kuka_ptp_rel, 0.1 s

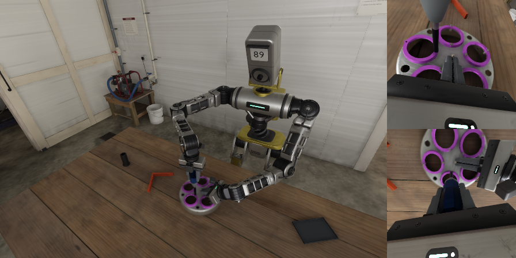R joints 86 31 -87 82 86 -91 37, 512 -148 172, 0 0 -100, -25 97 0, 33. L joints 34 -3 -32 63 68 -69 109, 474 -123 49, -3 -85 -53, -100 3 0, 2. Torso joints 405. Base. Camera 1021 246 854, -68 -50 -54, -55 83 -7

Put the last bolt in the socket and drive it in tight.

R: PTP_REL {A1 -0.01, A2 -0.04, A3 -0.01, A4 -0.11, A5 0.01, A6 0.01, A7 -0.06}
R: GRIP(23.3)
L: PTP_REL {A1 0.01, A2 -0.07, A3 0.02, A4 -0.30, A5 0.04, A6 0.09, A7 -0.24}
L: GRIP(0.0)
